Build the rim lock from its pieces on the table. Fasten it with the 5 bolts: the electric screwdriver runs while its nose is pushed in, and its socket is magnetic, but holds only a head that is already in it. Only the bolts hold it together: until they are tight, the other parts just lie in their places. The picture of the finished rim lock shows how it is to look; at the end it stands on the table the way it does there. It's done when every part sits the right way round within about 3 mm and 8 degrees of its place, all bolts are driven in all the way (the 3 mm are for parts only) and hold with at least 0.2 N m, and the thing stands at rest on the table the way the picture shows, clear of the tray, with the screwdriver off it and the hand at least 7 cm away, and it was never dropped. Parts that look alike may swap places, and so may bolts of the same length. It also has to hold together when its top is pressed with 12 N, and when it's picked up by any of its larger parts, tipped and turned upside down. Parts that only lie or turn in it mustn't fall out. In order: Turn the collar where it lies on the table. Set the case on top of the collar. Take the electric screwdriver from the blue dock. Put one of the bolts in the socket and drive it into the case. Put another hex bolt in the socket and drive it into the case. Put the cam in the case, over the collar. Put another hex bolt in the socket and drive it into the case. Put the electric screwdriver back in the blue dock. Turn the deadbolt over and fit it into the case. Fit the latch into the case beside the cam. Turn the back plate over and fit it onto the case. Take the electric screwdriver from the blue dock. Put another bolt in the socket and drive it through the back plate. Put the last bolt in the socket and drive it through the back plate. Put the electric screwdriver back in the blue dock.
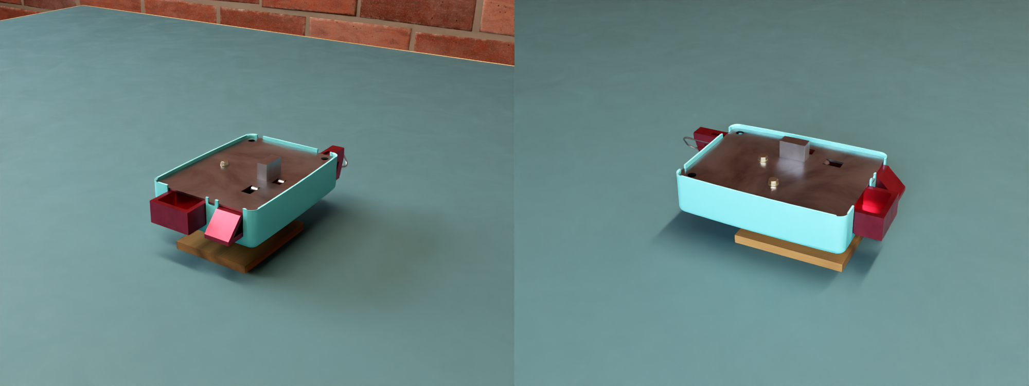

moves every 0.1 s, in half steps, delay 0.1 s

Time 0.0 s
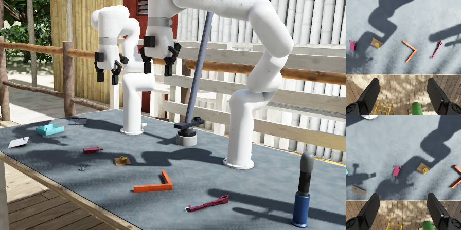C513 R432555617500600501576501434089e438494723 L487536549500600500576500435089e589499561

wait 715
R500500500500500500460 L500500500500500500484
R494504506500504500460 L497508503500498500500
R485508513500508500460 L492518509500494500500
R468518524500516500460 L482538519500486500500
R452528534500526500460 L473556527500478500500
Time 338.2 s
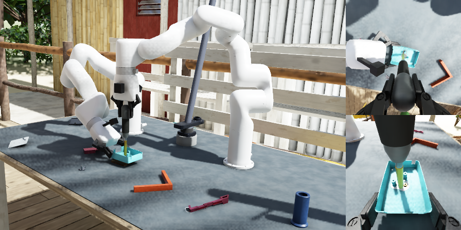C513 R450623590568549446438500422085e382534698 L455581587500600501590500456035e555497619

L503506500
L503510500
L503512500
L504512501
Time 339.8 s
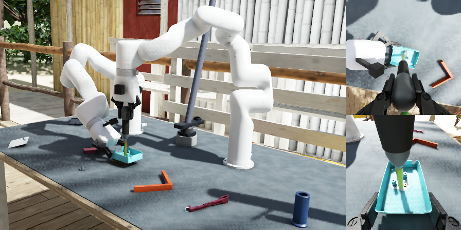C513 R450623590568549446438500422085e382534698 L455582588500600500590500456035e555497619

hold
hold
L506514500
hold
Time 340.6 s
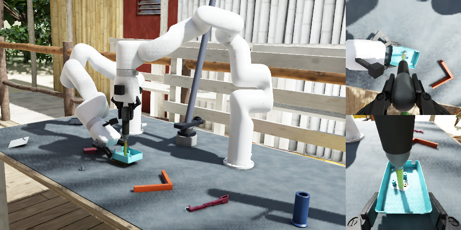C513 R450623590568549446438500422085e382534698 L455582587500600501590500456035e555497619

hold
hold
hold
hold
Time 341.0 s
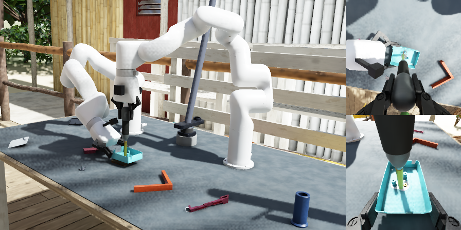C513 R450623590568549446438500422085e382534698 L455583587500600501590500456035e555497619

hold
hold
hold
hold
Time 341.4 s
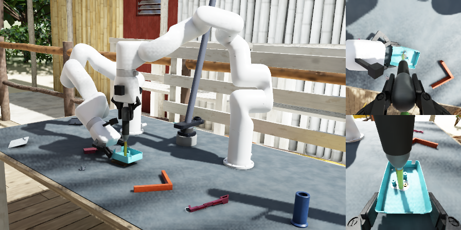C513 R450623590568549446438500422085e382534698 L455583587500600501590500456035e555497619

hold
hold
hold
hold
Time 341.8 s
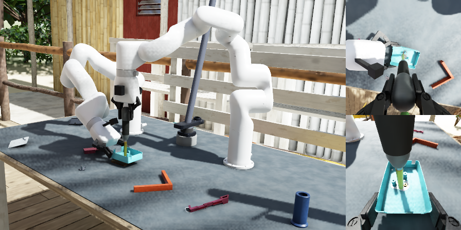C513 R450623590568549446438500422085e382534698 L455583587500600501590501457035e555497619

hold
hold
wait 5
L504506501
L504496501
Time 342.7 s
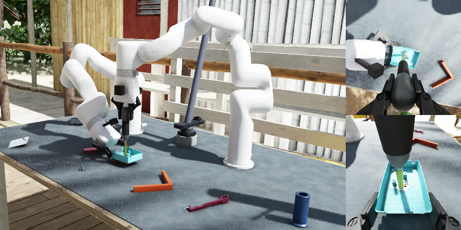C513 R450623590568549446438500422085e381534698 L455583588500600500590501456035e555497619

L504486501
L504480501
L501466499
L499460499
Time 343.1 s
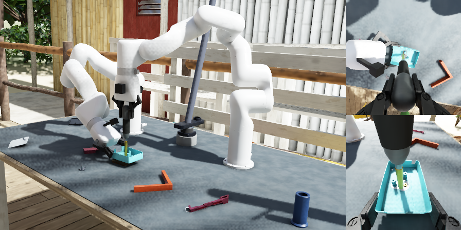C513 R450623591569549446438500421085e382534698 L456580588500600500590500456035e556497619

R497500500500502500514 L501462501
L500464503
R497500500500500500500 L500474500e501502504
L500486500
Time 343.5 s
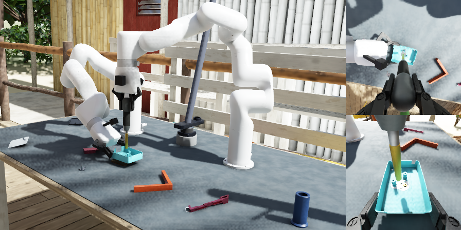C513 R450623591568549446437500422089e382534698 L456572588500600501590500456035e558496618

hold
hold
hold
hold
hold
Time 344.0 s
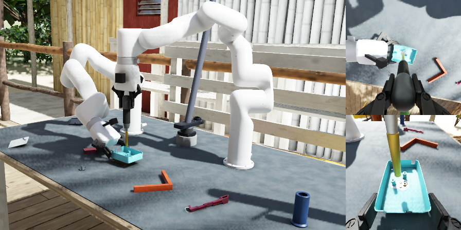C513 R450623591568549446438500422089e382534698 L456571588500600501590500456035e558496619

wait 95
R496496504 L501492499
R486490511 L507482496500498500500
R472478520500500503500 L522476483500490500500
R459462530497496506500 L545476463500482500500
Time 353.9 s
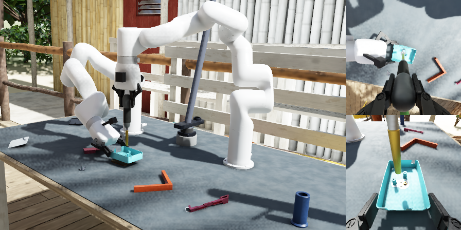C513 R448622592568549446438500422089e382533700 L456569587500600500590500457035e558496619

R461454523494488517460 L566476447500476500500
R472456506492478531460 L577476441500472500500
R484460487488470541460 L580476441501470499500
R480468475486466545500 L580474439500470497500
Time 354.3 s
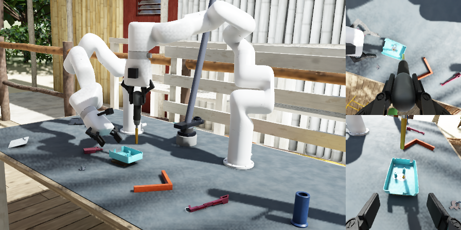C513 R441613596566556449445489417088e391518707 L469564577499600500596501473035e565498625

R480476469488462547460 L580474436499470499500
R476484462488460547460 L583472433499470499500
R474494461490458544460 L583472433500470500500
R473500459493458541460 L580476436500470500500
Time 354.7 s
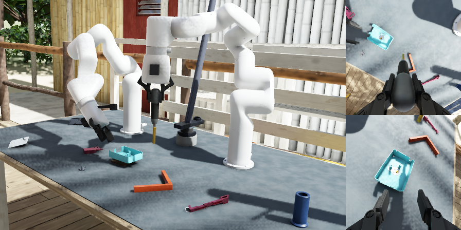C513 R436608589555573460479466408053e403506700 L487559563499600500600501495035e569502632

R473498454495456542467e541480439 L580478436499470499500e496504507
R470502456496456541500 L570478446500474497500
R471498449495452540500 L559480454500478497500
R470502456500454537500 L538488467500486500500
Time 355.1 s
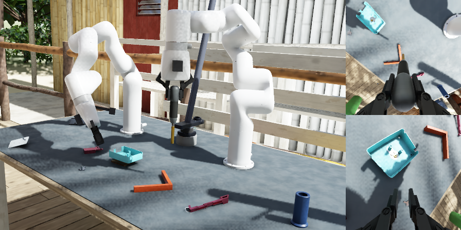C513 R430608579542587473522461410017e410503687 L504554549500600500599500517035e568503635

R471500455502452535500 L520492480500492500500
R471498452503450534500e508518443 L510494490
R471502455505450532500
R476500454505448532500e491536446
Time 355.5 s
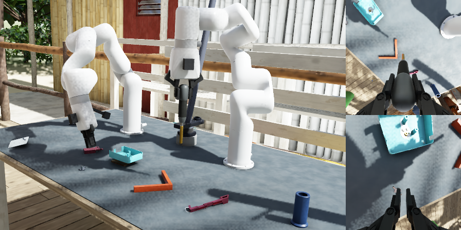C513 R423608570525596486561473426011e412506675 L510552544500600500597500524035e566503634

R477510461509450531500e477546452
R479518470510454527500e474550455
R487524482510462521500e480546463
R493520487507472515500e483536475
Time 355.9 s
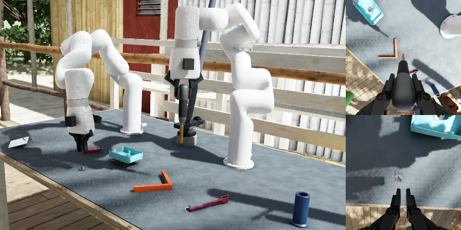C513 R418610561507600497588493453011e408515665 L510552544500600500597500524035e566503634

R499512493504484507500
hold
hold
R500502503
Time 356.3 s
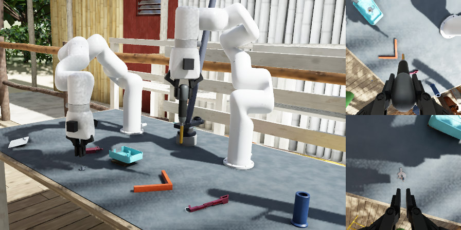C513 R417613559500600501594501466011e406521661 L510552544500600500597500524035e566503634

hold
hold
hold
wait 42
R500506500
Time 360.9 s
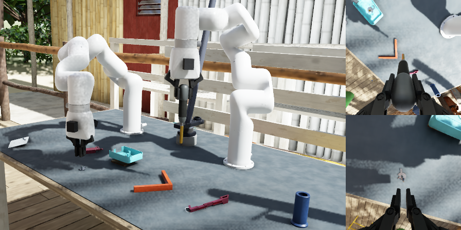C513 R417613559500600502594500466011e406520661 L510552544500600500597500524035e566503634

R500518500
R501536501
R500548500499502501500
R500546500
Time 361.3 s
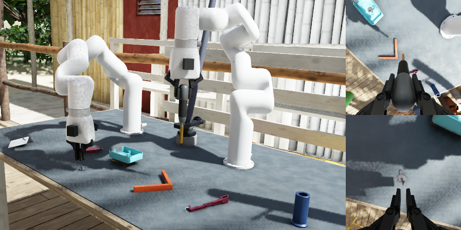C513 R417619559500600502594501466011e405522660 L510552544500600500597500524035e566503634

R501536499
R501526499
R501522499
R500512497
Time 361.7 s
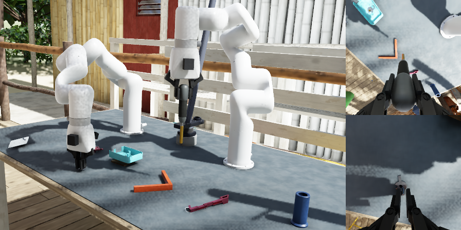C513 R417627559499600501594501465011e403526658 L510552544500600500597500524035e566503634

R500504500
hold
hold
R500500500500500500489
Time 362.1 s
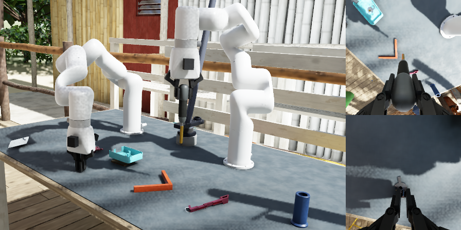C513 R417627559499600501594501465011e403527658 L510552544500600500597500524035e566503634

hold
hold
hold
hold
hold
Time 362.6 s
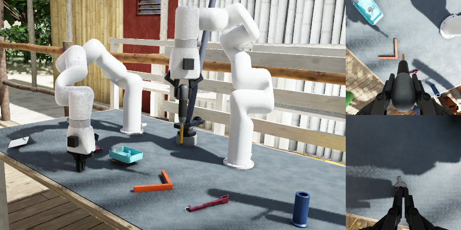C513 R417627559499600501594501465004e403527658 L510552544500600500597500524035e566503634

hold
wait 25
R500496500
R500484500
R500470500500502500500
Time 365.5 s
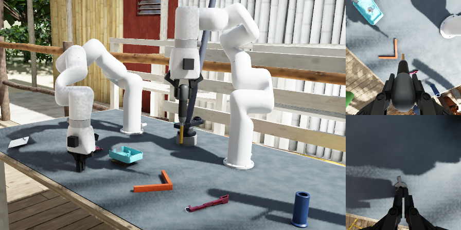C513 R417627559499600501594501465003e403526658 L510552544500600500597500524035e566503634

R504458504500512500500
R509456508500526500500
R511454511500542500500e521464515
R513458513501554499500
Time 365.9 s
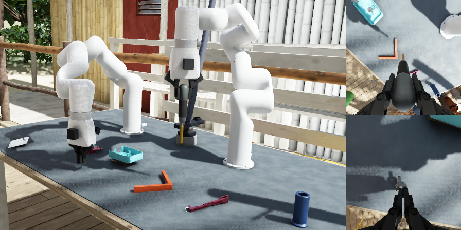C513 R418619560499600500590501456003e405522660 L510552544500600500597500524035e566503634

R517462514501558499500
R521464518501560499500
R524472518500558500500e530466515
R524480521501558501500
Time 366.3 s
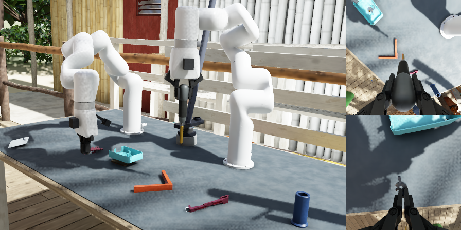C513 R421610564501600501563500422003e409515664 L510552544500600500597500524035e566503634

R528488525500560500500e513480518
R530492527500560500500
R534498531501560499500
R538498529500558500500
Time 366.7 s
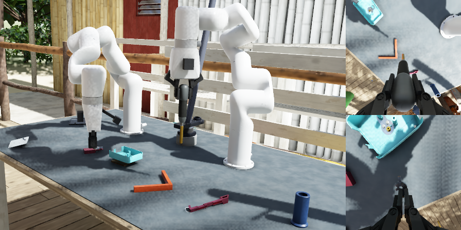C513 R427607569500600501521501402003e414509668 L510552544500600500597500524035e566503634

R536502535500560500500e517478522
R538500535500560500500
R537500534500560500500
R538498532500560500500
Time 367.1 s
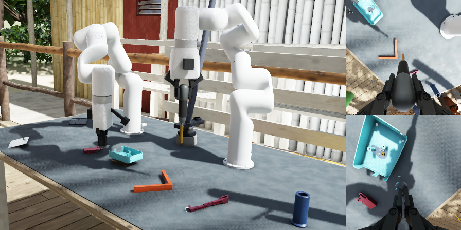C513 R437607577501600501471501404003e421502673 L510552544500600500597500524035e566503634

R534500534501560499500
R537502531500560500500e521484518
R538500529500560500500
R536500532500558500500
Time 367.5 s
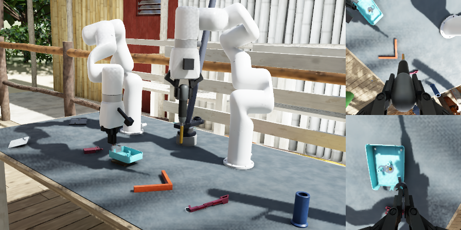C513 R444607584501600500436501423003e425499676 L510552544500600500597500524035e566503634

R530506527500556500500
R524516521500550500500e510496504
R513516513500536500500
R507512507500522500500
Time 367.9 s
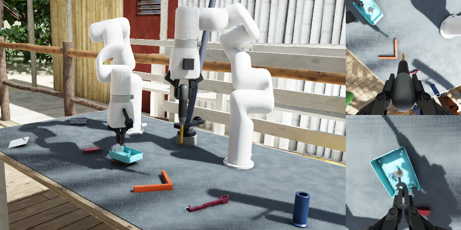C513 R451609590501600500408500460003e431496679 L510552544500600500597500524035e566503634

R506506503500510500500
R501502501500504500500
hold
hold
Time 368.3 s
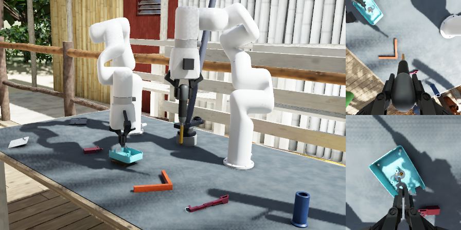C513 R452610590501600499406501466003e431496679 L510552544500600500597500524035e566503634

hold
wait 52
R501502499
R503506491500504497500
R504514487500506497500
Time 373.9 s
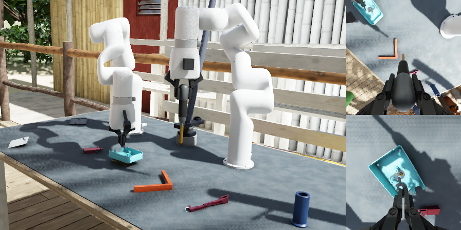C513 R452611590501600499406501466003e431496679 L510552544500600500597500524035e566503634

R501526490500504497500e472518478
R503534494499502499500e466522478
R499530496
R503520497e482514487
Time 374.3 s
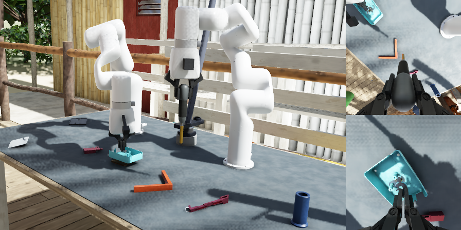C513 R452616588503600500405502470003e425500674 L510552544500600500597500524035e566503634

hold
hold
R501500501
hold
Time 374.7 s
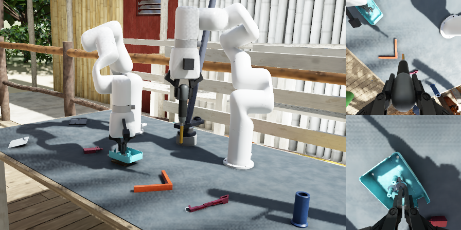C513 R453618588503600499405502469003e422502672 L510552544500600500597500524035e566503634

hold
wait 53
R501500499500502500500
R503502497
R501506499
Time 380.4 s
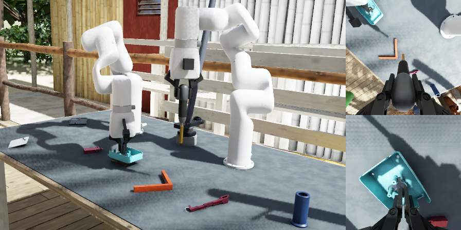C513 R453619588503600499405502470003e422502672 L510552544500600500597500524035e566503634

R501510501e486508494
R503510500
R501508501e486510494
R500500500e500500500
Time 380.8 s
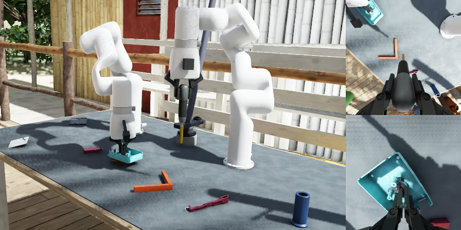C513 R453620588503600499405502470003e421503671 L510552544500600500597500524035e566503634

hold
hold
hold
hold
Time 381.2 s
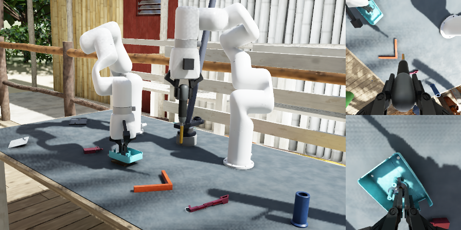C513 R453620588503600499405502470004e421503671 L510552544500600500597500524035e566503634

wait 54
R501498499504502501500
R504496499509506503500e496508487
R503496500507504504500
R500498503e490506496
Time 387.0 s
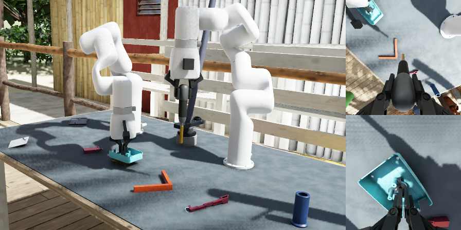C513 R454619588502600503404502473004e420504670 L510552544500600500597500524035e566503634

hold
R499502501
R500502500
hold
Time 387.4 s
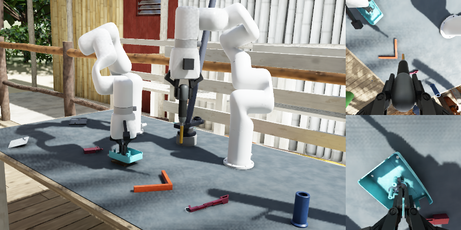C513 R454619588501600503404501473004e419505670 L510552544500600500597500524035e566503634

R499502499
hold
R501500499
R503500500
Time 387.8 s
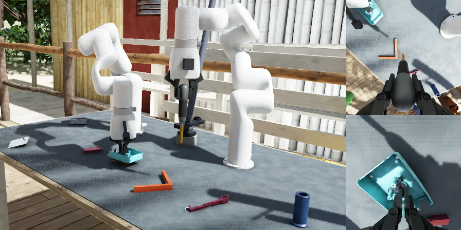C513 R453620588501600503404502473004e419505669 L510552544500600500597500524035e566503634

hold
R501500501
hold
R500500500
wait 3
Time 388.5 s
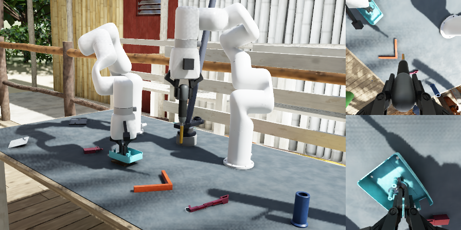C513 R454620588501600503404501473004e419505669 L510552544500600500597500524035e566503634

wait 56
R499500501
R499504501499500499500
R500506500
R500506500
R500504500
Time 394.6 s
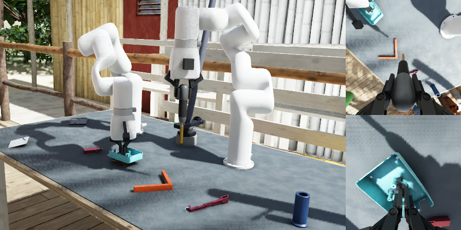C513 R453621588501600503404502473004e418505669 L510552544500600500597500524035e566503634

hold
R500500500
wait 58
R500500500500500500514
R500500500500500500505
hold
hold
hold
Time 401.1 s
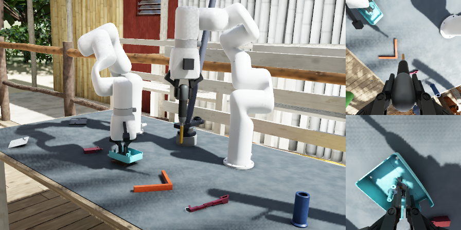C513 R453621588501600503404502473012e418505669 L510552544500600500597500524035e566503634

hold
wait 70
R500492500
R500476500
R499456499500500500503
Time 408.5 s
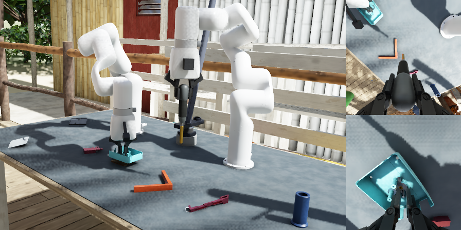C513 R453620588501600503404502473011e418505670 L510552544500600500597500524035e566503634

R497440503
R487444521503504500500
R468472553504506499500
R450494580504508499496
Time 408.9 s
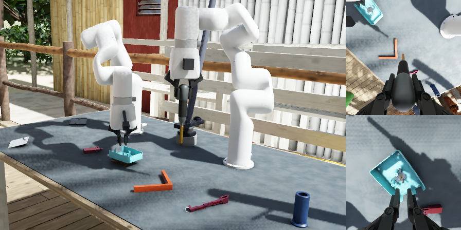C513 R452608591501600503403502474014e422499681 L510552544500600500597500524035e566503634

R446502592506508500500
R448504595506508500500
R443504595506510500500e463506589
R444502594506510500500
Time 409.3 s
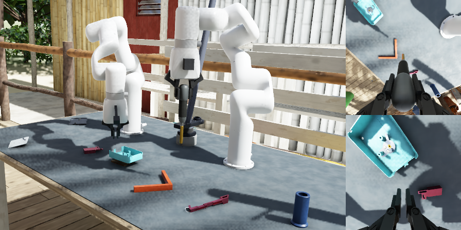C513 R441608608501600505402502480009e424495695 L510552544500600501597500524035e566503634

R446500595507508499500
R447498594507508499500e465532604
R446500595507510501500
R444500597507510501500e495542608
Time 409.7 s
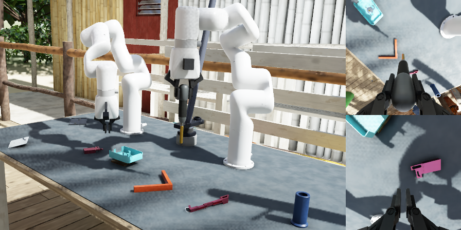C513 R428608630502600508401503487009e414502723 L510552544500600500597500524035e566503634

R446498595506508500500
R444498594506508500500
R446500595507508501500e540548596
R443500598507510501500
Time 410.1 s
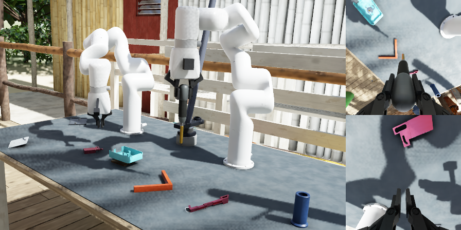C513 R418608648503599510400504493009e417510741 L510552544500600500597500524035e566503634

R447500597506510500500e564550580
R447500597506508500500
R447500597507508501500e578544557
R446500598507510501500
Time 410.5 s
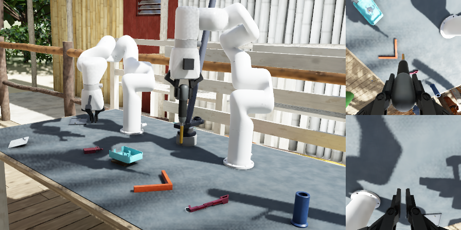C513 R404608672503599514400503500009e435524763 L510552544500600500597500524035e566503634

R446504595506510500500e574532531
R444504594504508501500
R443502595504508501500
R444498594506508500500e547512507
